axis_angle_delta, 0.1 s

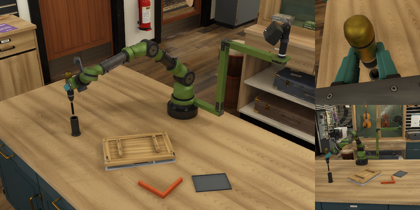R 538 -224 267, 0 -83 -56, -100 0 1, 31. Camera 1329 1145 1051, -61 -61 -50, -71 70 0

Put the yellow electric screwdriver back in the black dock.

position: -0.1 0.1 -0.1; rotation: -0.79 0.02 0.61 0.2; gripper: 0.0
